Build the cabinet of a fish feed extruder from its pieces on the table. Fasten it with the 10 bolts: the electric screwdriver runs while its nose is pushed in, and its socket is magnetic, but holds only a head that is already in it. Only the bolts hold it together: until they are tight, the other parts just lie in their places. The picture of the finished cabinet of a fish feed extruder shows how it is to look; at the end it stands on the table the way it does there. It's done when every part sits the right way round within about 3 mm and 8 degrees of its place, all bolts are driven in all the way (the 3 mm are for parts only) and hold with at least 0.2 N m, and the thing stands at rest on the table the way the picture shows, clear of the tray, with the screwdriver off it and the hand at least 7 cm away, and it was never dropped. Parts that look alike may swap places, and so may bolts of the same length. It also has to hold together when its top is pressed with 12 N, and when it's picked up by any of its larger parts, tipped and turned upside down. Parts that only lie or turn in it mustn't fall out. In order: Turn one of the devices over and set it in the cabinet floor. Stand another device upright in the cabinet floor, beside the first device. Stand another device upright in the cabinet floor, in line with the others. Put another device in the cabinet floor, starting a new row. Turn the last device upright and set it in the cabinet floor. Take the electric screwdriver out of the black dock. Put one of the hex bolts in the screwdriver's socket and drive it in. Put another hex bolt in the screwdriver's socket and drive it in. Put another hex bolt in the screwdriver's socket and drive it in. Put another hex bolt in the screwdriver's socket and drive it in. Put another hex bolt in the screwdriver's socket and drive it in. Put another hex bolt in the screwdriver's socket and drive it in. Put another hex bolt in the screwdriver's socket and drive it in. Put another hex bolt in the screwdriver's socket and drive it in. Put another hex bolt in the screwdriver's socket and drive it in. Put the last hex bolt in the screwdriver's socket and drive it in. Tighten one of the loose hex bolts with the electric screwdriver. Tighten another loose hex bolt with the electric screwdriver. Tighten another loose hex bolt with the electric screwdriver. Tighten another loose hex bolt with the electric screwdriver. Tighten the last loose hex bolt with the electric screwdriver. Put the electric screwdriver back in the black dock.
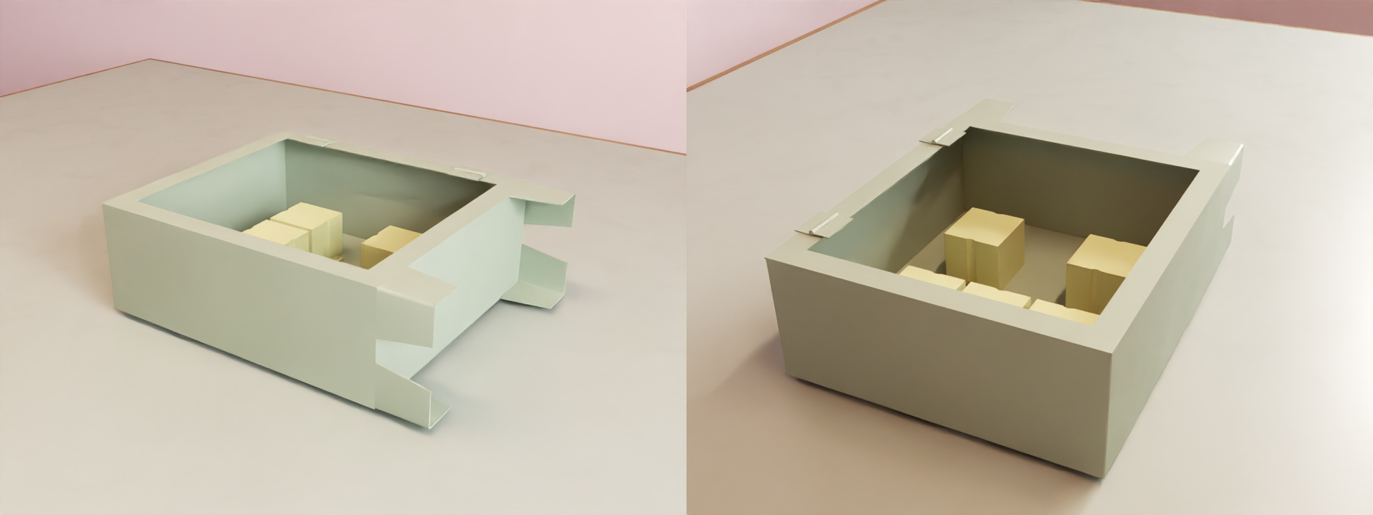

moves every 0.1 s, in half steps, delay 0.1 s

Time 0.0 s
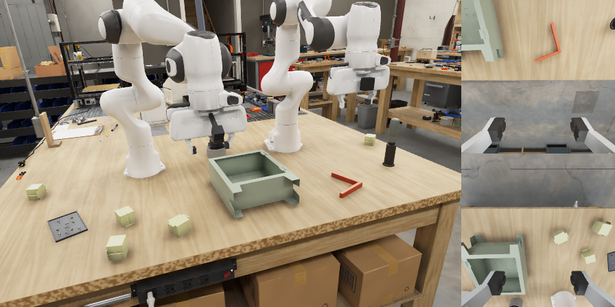C522 R485574439500600501404500472080e419492535 L599561486500600500596500528080e574484601

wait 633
R497504500501498502500 L500496500
R496510501504498505500 L500488500
R490524501509494508500 L500472500500500500493
R486538502513490512500 L499454498
R477558504520486517500 L508446506500492506488
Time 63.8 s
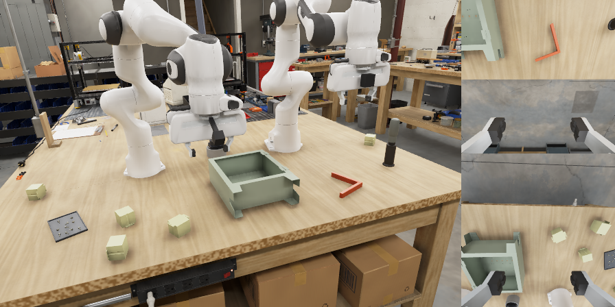C522 R484577439496600505405497468080e420493533 L599557486500600500596500528076e574484601

R473572505527480522500 L525452520499478517500
R467584504533478527500 L543474535496464527500
R465590506537476529500 L546504542497458531500
R463594505540476529497 L546528545501456536500
R461594507542476528500 L546534545504456536500
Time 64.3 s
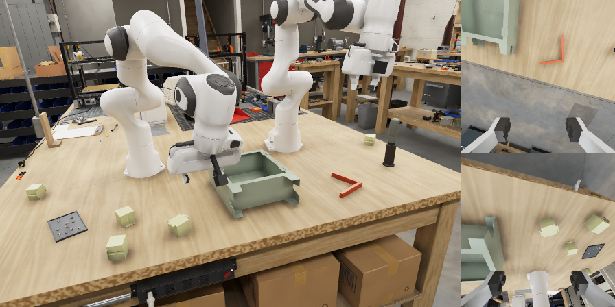C522 R476598440471591529415489448080e427505520 L607551493481598496583518552068e575482607

R461596507543478526500 L547532546507456536500
R463596505544480523500 L544530549507458536500
R461598507542484522500 L548530551509458535500
R462590508536486517500 L555530553506456532500
R468580512526490512500 L566530549502452527500
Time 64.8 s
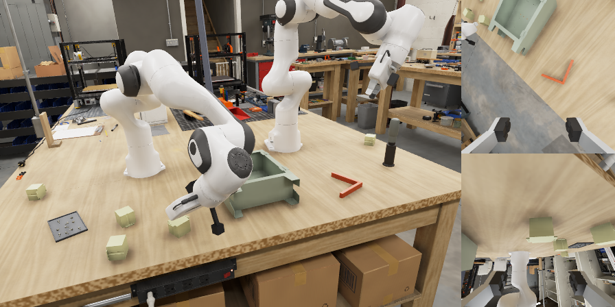C522 R466623442447567552428497431077e436532505 L619559506454588488547536581068e579482609

R478562514514496507503 L571530547497448524500
R485546513507498505500 L573530546494448521500
R491530508 L573530548494450521500
R497520505500500500496 L570528545494452524500
L569528544493452529500
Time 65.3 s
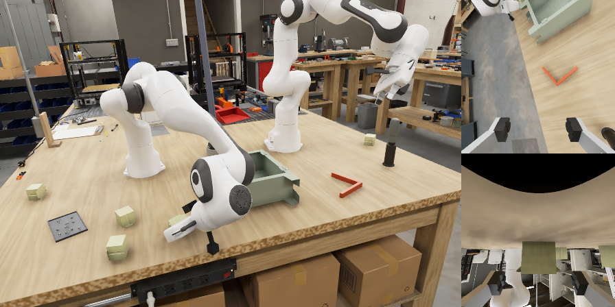C522 R461636445442559556431501428080e438545501 L638567519448576461497544590068e582482613

L567526545495454531500
R500498500500500500507 L568524550495454531500
L566524559496454527500
L559528576500450521500
R500500500 L553528587502448514500
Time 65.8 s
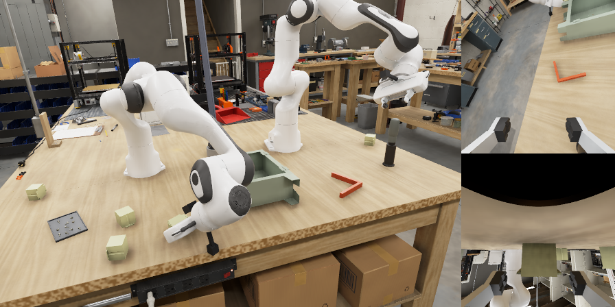C522 R461636445442559556430500428076e438545501 L656574533453560436448540576068e587483612

L548530593502446512500
L546528595499446511500
L548524593495446512500
L548520590492448515500
L550522589487450516500
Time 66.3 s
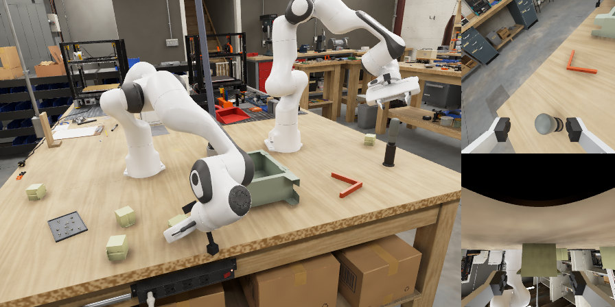C522 R461636445442559556430501428076e438545501 L669581557483554418414532540068e584482621

L549524592484450519500
L545528596486450520500
L526528596490450519500
L501526594501450517500
L483526591509448516500
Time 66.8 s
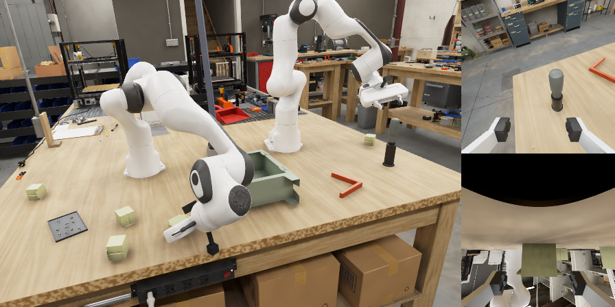C522 R461636445442559556430500428076e438545501 L678588582515544412402518493068e586483625

L479526589509448513500
L476530589506446513500
L476528586502446512500
L476526586498446507500
L476526589493446504500
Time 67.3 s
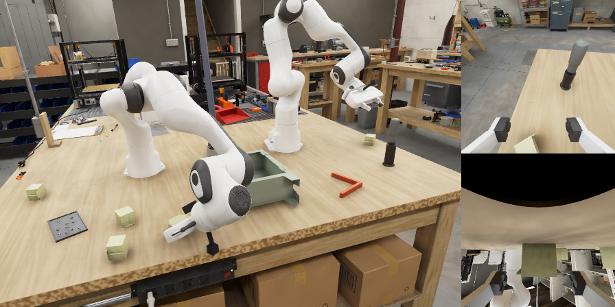C522 R461636445442559556430501428076e438545501 L673595606549551429416507447068e572482636

L479532586487448500500
L481546579486454499500
L487570556489466499500
L497592524493482498500
L505602503
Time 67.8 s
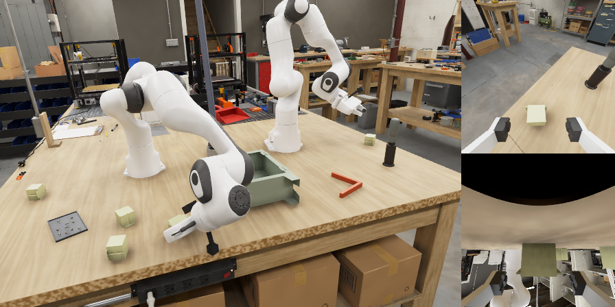C522 R461636445442559556430500428076e438545501 L668608624574545449443500418068e575483636

L509602495
L511592491
L509578489
L506556492
L502536496
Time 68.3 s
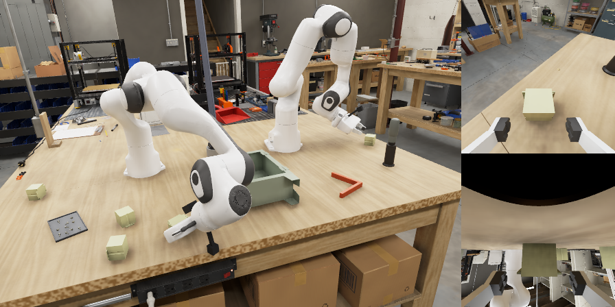C522 R461636445442559556431500428076e438545501 L670631624574544450444500417068e615496610

L500518497
hold
L500502497
hold
hold
hold
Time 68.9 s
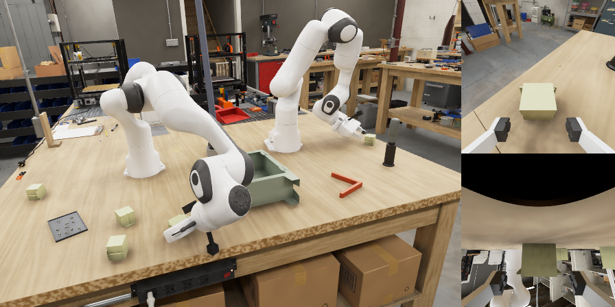C522 R461636445442559556430500428076e438545501 L671635623574544450444500417068e621501608

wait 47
R498502501
R495504504
R491506508
R486510514
R483514517
R482518516
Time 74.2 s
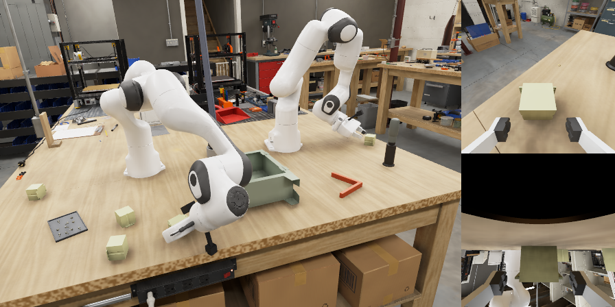C522 R459638447442559556430500428076e437543502 L671635623574544450444500417068e621501608

R482516513497500500500
R484514509
R491506505
R494502502
hold
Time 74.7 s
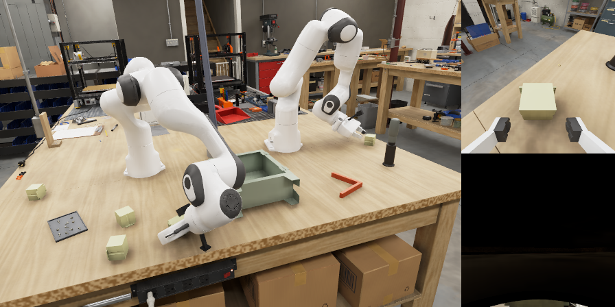C522 R455641450442560556431500428076e436539502 L671635623574544450444500417068e621501608

R500502500
R501502502500500500460
R501500502500500500460
R500500500500500500460
R500500500500500500460
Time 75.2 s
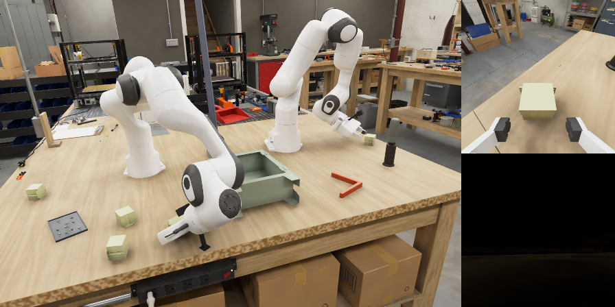C522 R455642450442560556430500428058e436539502 L671635623574544450444500417068e621501607

R500500500500500500490
R500500500500500500490
R500500500500500500490
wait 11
R500498500
R500492500
R501482502502500499500
R501472502499498493500
R500468500496498483500
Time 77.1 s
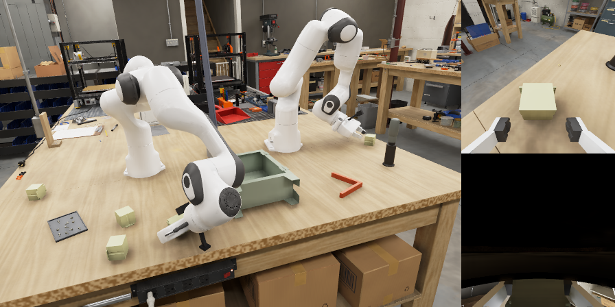C522 R455640450442560556431500428048e436538502 L671635623574544450444500417068e621501608

R500476500491496471500
R498492501488494461500
R500500503485492455500
R498498501483492452500
R500496500481492450500
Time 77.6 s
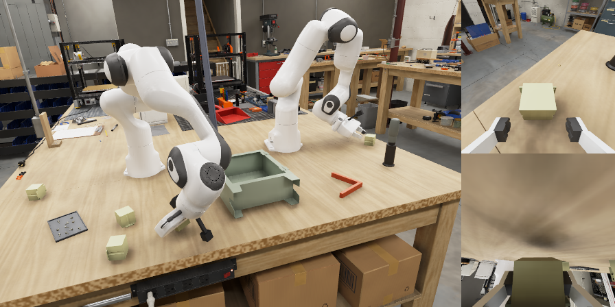C522 R455636451458577548436513424048e427521506 L671635623574544449444500417068e621501608

R500496500481490450500
R500498500480488452500
R500496500478490453500
R500496500478490453500
R500498500477488454500
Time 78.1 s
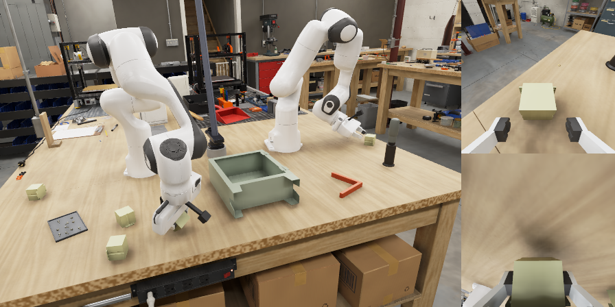C522 R455635451492595530453523415048e414507513 L671635623574544449444500417068e621501608

R499498498474488454500
R500496500474488454500
R499496498474488457500
R500496500472490458500
R498496501473490460500
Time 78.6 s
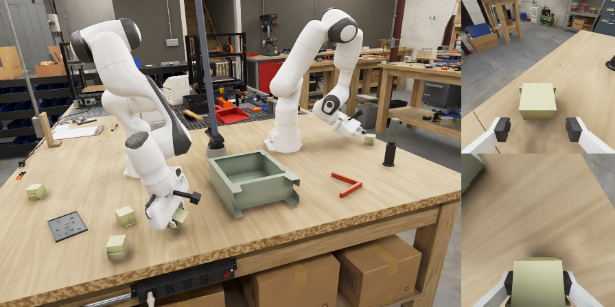C522 R455634451529595509473517405048e400503514 L671635623574544449444500417068e621501608

R498496501473490462500
R499498498478492468500
R500498497484496475500
R502502496489498483500
R500506497494498490500
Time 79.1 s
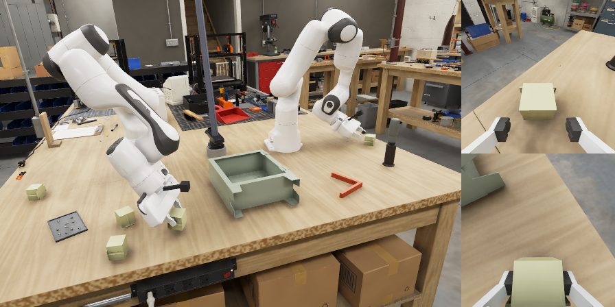C522 R455634451555583493483502401048e376512510 L671635623574544449444500417068e621501608

hold
hold
hold
hold
hold
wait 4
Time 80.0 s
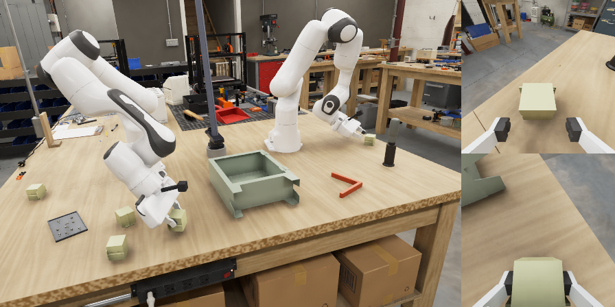C522 R455635451559580491484500401048e371516509 L670635623574544450444500417068e621501608

R500504500497500500500
R498510501
R498514501497502500500
R500514500
R502514499
R500512497
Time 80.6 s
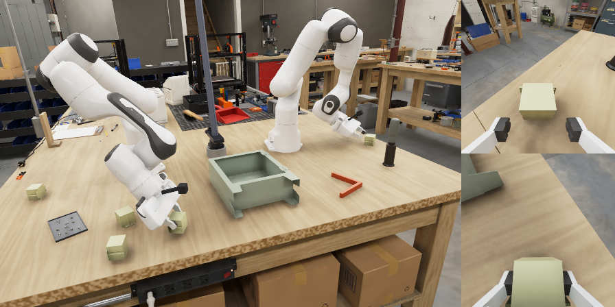C522 R455637451559580489484498401048e370519507 L671635623574544450444500417068e621501608

R500508500
hold
R500502500
hold
hold
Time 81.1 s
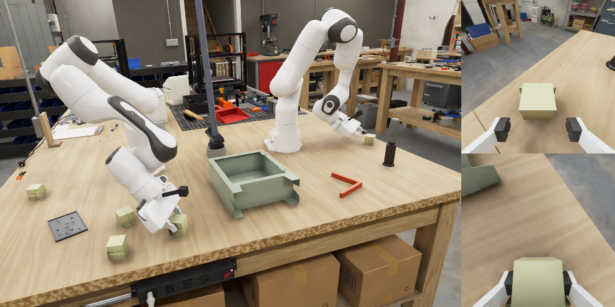C522 R455639451559580489483498401048e370520506 L671635623574544450444500417068e621501608

R500500500500500500528
R500502500
hold
hold
hold
R498496501
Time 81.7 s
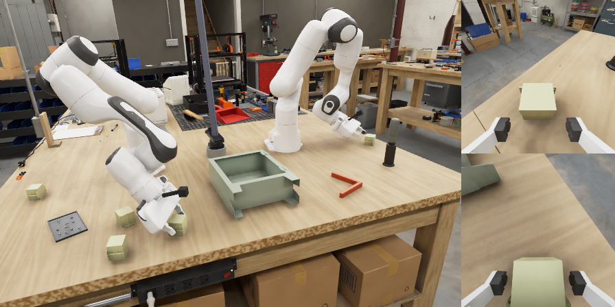C522 R454639451559580489484498401076e370520506 L671635623574544450444500417068e621501608

R494490502
R491486502501500504500
R491488502503500516503
R498492501505498527500
R504496499507498536500
